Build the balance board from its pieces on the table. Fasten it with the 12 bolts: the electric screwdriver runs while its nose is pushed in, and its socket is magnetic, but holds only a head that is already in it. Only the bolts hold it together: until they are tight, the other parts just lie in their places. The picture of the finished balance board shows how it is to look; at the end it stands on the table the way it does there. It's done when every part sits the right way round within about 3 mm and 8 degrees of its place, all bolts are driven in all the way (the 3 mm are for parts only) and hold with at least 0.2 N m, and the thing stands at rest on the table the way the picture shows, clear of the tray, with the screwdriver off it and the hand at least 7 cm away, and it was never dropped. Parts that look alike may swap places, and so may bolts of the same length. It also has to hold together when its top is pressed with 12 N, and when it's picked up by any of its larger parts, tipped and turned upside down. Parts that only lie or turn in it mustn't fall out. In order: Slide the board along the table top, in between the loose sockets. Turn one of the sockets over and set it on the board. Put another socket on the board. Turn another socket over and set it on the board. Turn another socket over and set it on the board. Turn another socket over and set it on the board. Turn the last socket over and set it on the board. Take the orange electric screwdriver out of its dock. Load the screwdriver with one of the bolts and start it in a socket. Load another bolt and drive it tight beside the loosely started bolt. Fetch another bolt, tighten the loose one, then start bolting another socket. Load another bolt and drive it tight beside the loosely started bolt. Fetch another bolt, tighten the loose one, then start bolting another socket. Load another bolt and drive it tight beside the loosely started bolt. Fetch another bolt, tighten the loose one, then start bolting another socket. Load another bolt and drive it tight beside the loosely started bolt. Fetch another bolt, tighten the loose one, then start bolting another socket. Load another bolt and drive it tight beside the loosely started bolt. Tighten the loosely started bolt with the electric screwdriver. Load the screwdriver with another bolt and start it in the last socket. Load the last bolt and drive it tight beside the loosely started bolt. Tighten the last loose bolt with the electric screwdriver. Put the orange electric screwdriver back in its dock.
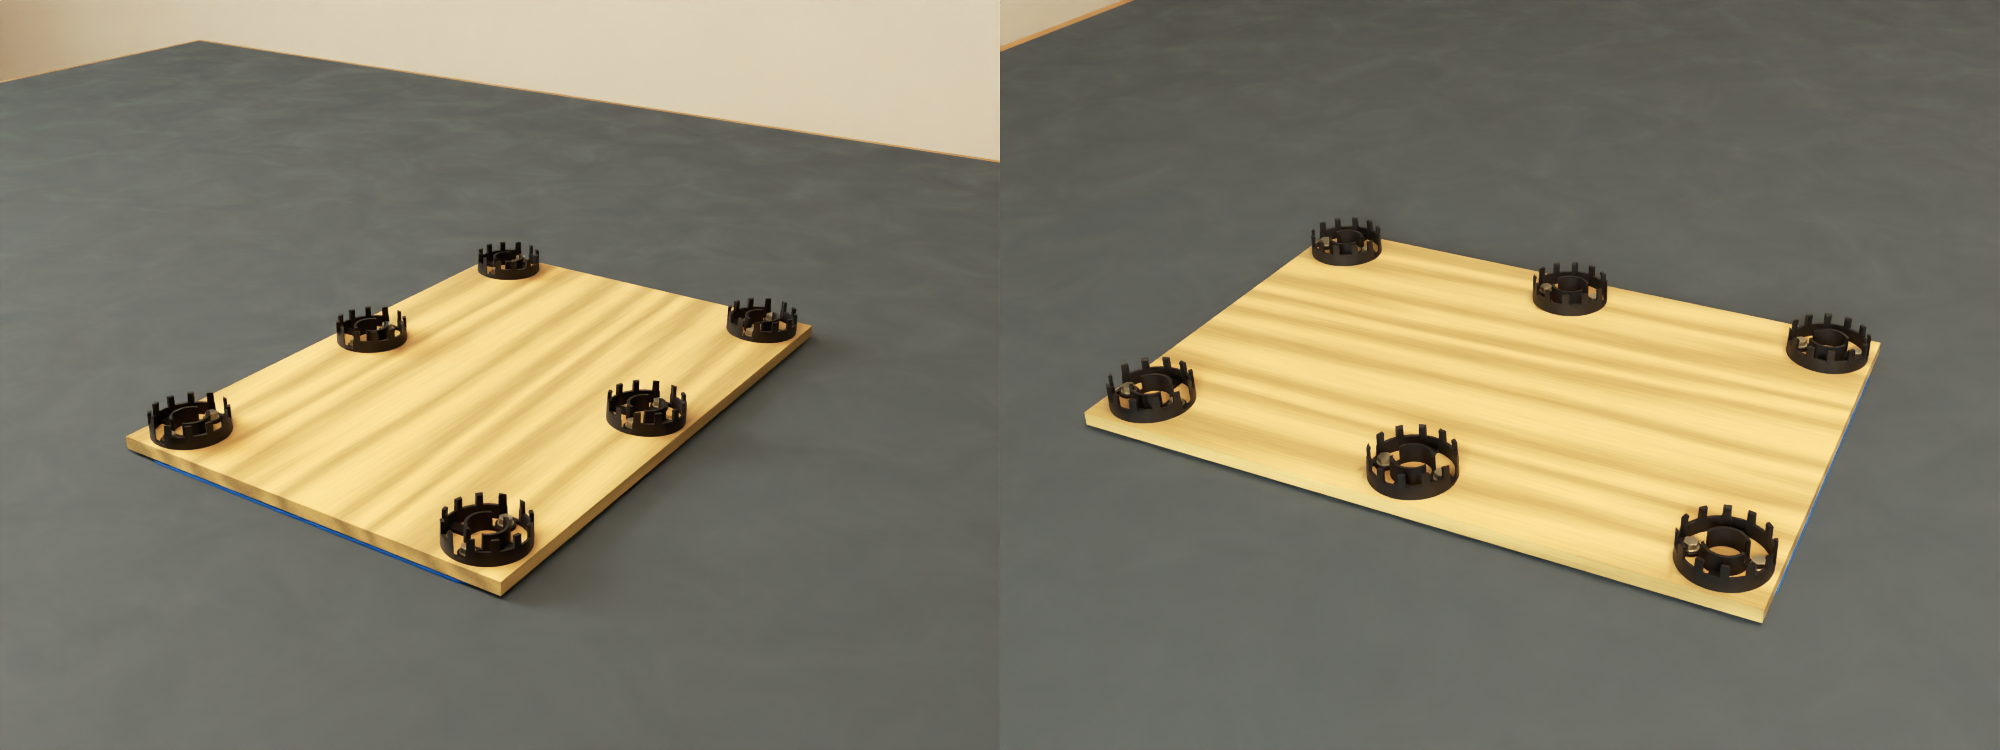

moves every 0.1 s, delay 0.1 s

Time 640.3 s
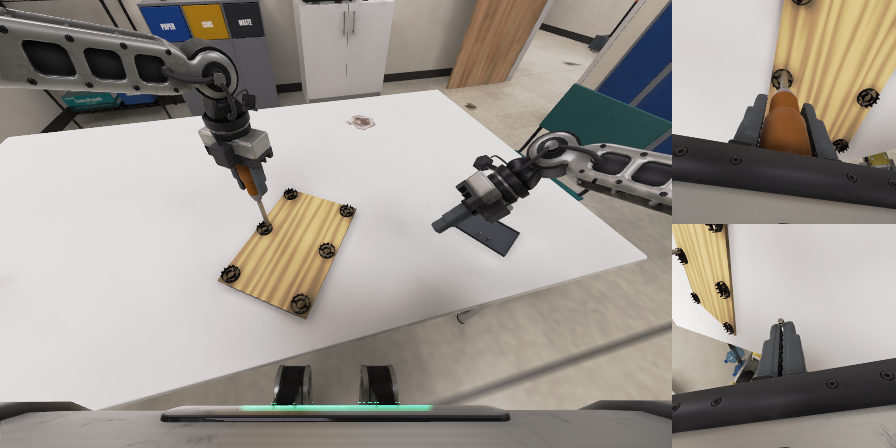C552 R550597322434574487569566530002e621540268 L457584339500600499592499461037e404509294 E500552

R467500497527465515500
R468503497528466515500
R468506497529466516500
R468507498529468518500 L500501500
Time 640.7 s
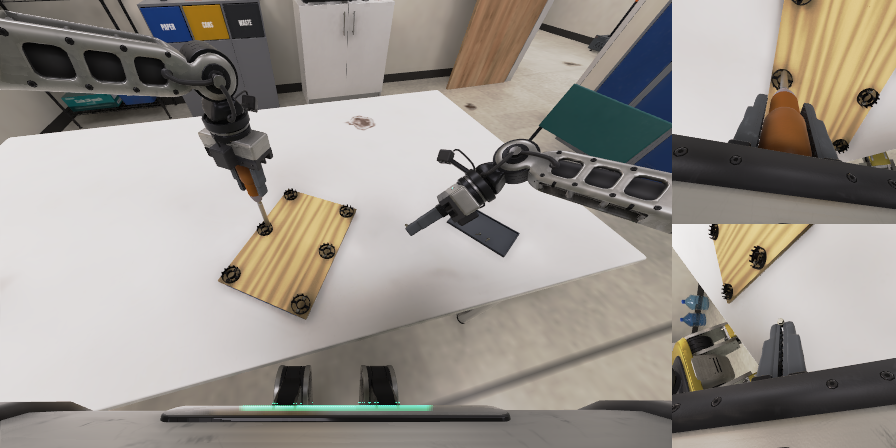C552 R538598321428566481531555577002e618544273 L457584338500600499592499461037e404509294 E500552

R468508498529470519500
R472509498528473517500
R476507497525477515500
R482505498519484512500
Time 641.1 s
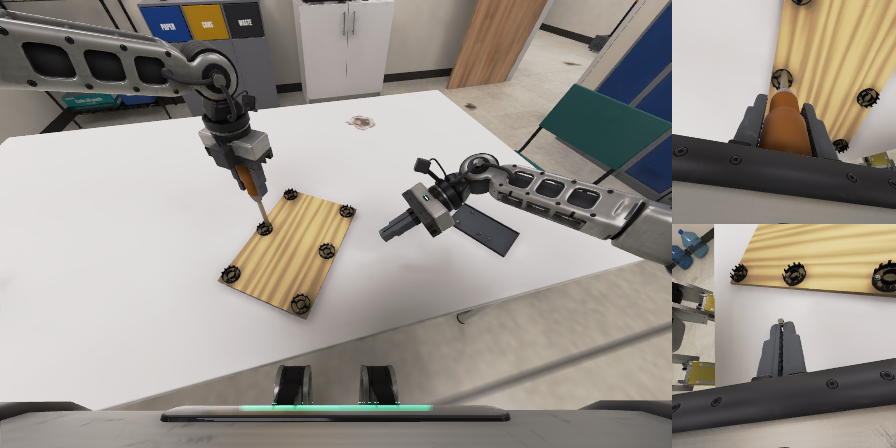C552 R523602320421555473476514596002e609556279 L457584338500600499592499461037e404509294 E500552

R488503499512490508500
R494501499507495504500
hold
hold
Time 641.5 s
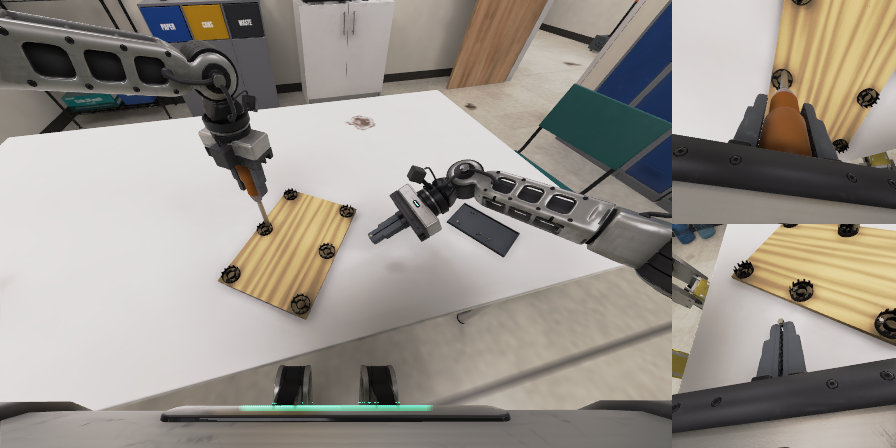C552 R520603319420552472467500594002e607558279 L457584338500600499592499461037e404509294 E500552

hold
hold
R500500500500499500500
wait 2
L500500500
